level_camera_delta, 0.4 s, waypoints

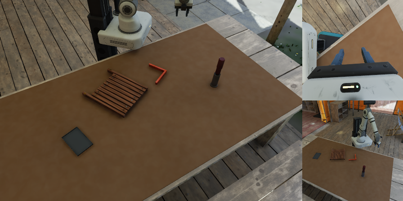R 213 870 1441, 1 96 27, 100 0 -2, 56. Base. Camera 1849, 0 78 62, 100 -1 0

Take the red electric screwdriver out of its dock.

R542482406493551502500 B500500500
